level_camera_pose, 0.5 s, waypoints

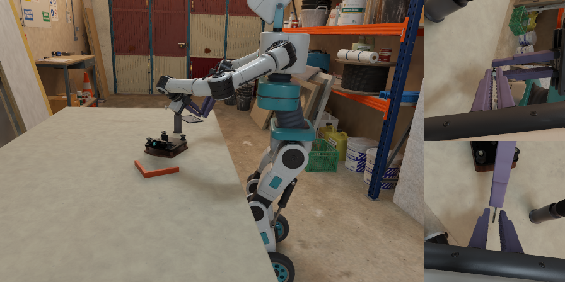R -27 373 1491, -39 85 -36, -72 -4 69, 19. L -49 361 1466, 54 60 59, 44 -80 41, 8. Base. Camera 491, 1 32 95, 100 -4 0
R493593623461585464428496569019 L488590617554560559544420541008 B500500500

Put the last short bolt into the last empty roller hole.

R495589629463586466429497571013 L484588612552564556551424540000
